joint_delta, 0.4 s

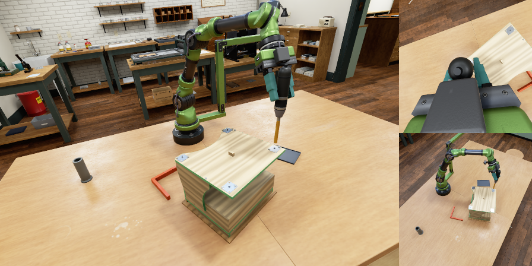R joints -26 20 -6 64 -36 81 7, 519 145 1134, 52 -7 -85, -13 -99 0, 36. Camera 957 -238 1350, -83 26 -50, 35 93 -9

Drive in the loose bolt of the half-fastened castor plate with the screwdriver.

R498512501491502492509490
